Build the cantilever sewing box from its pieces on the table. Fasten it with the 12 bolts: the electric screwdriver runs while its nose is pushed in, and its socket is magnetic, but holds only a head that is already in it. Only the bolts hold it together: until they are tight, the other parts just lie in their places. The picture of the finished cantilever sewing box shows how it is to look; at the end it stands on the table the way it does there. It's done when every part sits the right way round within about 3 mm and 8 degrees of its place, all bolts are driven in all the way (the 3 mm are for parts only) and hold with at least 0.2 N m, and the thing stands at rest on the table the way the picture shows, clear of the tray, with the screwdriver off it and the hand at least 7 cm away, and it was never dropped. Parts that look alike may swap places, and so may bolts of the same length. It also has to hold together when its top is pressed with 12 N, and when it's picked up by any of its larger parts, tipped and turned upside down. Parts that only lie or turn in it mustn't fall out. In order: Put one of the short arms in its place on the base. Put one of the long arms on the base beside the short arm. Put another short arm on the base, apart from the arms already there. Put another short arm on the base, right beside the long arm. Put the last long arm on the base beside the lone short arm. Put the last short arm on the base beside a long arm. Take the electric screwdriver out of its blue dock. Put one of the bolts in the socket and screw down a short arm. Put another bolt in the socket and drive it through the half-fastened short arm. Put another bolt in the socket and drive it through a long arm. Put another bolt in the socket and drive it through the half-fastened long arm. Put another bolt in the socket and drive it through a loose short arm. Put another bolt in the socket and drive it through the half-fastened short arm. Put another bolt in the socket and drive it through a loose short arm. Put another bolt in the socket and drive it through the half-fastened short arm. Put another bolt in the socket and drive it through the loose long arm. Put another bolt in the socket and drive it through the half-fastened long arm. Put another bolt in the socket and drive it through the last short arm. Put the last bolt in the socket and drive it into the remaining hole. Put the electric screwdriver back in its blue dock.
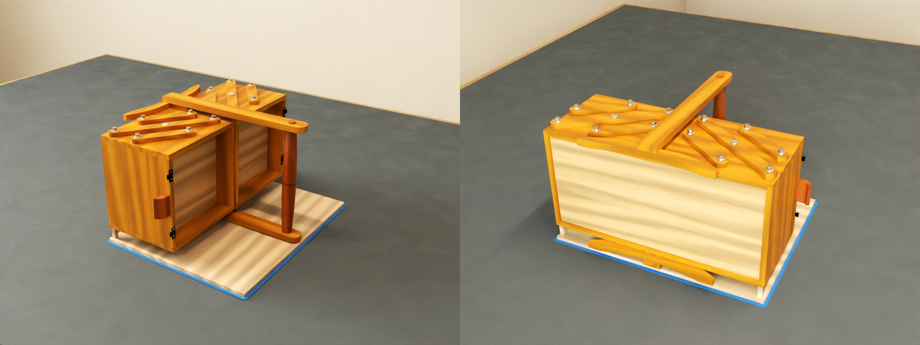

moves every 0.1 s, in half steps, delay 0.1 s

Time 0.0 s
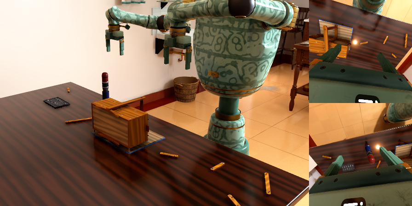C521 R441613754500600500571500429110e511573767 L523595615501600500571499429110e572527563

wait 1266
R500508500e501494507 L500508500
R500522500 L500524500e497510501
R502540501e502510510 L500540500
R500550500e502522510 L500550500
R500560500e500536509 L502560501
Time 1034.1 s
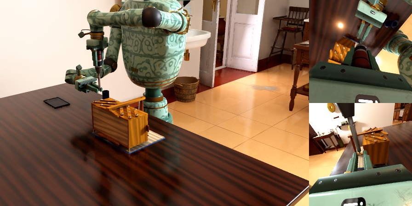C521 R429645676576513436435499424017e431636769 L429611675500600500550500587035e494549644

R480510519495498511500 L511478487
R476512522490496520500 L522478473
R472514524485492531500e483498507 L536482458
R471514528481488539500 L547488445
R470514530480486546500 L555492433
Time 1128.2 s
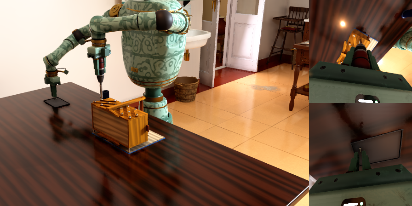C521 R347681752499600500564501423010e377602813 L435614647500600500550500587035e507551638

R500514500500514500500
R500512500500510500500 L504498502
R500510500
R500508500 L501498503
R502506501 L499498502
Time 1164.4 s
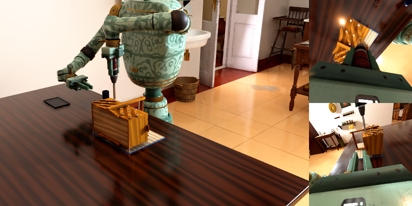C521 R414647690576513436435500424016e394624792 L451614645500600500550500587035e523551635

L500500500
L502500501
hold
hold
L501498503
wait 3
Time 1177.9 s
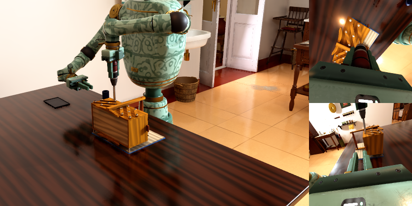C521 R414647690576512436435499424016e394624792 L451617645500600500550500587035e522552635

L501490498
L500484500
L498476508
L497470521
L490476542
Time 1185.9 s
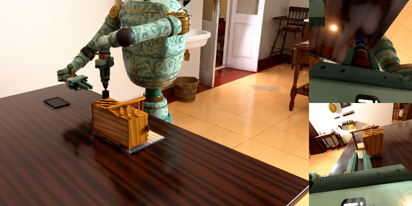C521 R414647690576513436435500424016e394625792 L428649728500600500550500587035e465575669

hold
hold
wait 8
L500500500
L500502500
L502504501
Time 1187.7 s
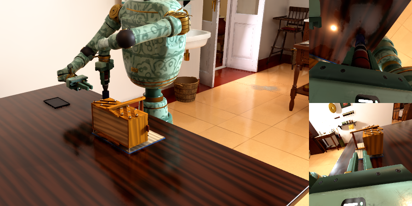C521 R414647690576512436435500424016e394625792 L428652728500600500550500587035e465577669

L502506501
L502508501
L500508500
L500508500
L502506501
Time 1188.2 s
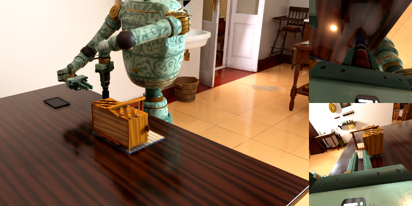C521 R414647690576512436435500424016e394625792 L428655728500600500550500587035e465579669

hold
L501500503
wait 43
L501500503502500501525
hold
hold
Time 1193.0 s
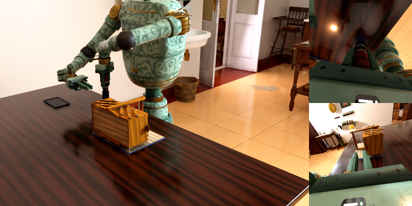C521 R414647690576512436435500424016e394625792 L428656728499600500550500587050e465579670

L500498500500500500500
hold
L500496500
L502492501
L502486501
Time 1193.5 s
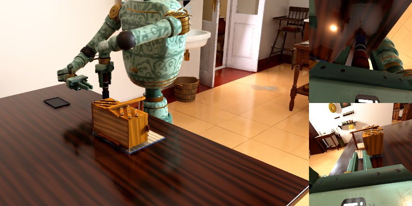C521 R414647690576512436435500424016e394625792 L428655728499600500550500586060e465579670

L501480498
L501476498
L500472500
L501468503
L499468502
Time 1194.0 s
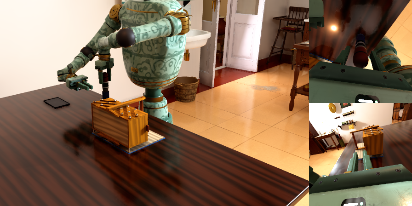C521 R414647690576512436435500424016e394625792 L428649728499600500550500587060e465576669

L500468500
L502468501
L500466500
L500468500
L500468500
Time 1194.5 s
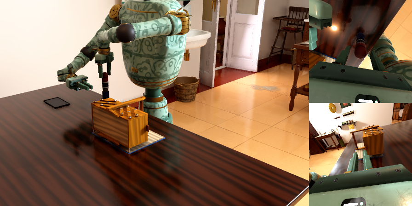C521 R414647690576512436435500424016e394625792 L428641728499600500550500587060e465570668

L500468500
L502468501
L502468501
L500470500
L500476500
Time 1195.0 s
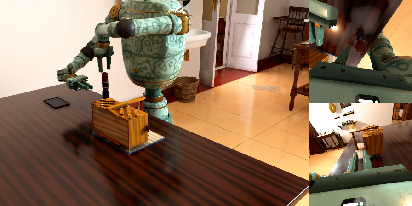C521 R414647690576512436435500424016e394625792 L428633728499600500550500586060e465565667

L502482501
L502488501
hold
hold
hold
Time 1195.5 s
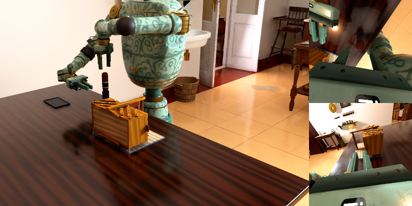C521 R414647690576512436435500424016e394625792 L428629728499600500550500587060e465562667

hold
hold
hold
L500498500
hold
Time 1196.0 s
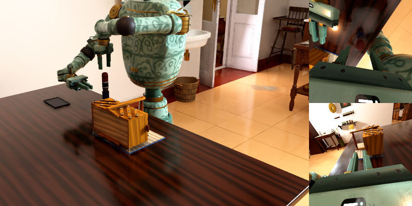C521 R414647690576512436435500424016e394625792 L428629728499600500550500587060e465562667

hold
hold
hold
hold
hold
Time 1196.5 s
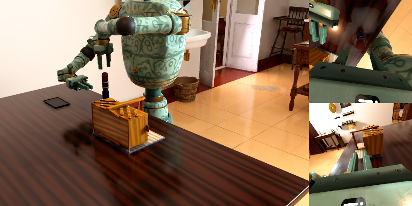C521 R414647690576512436435500424016e394625792 L428629728499600500550500587060e465562667

done
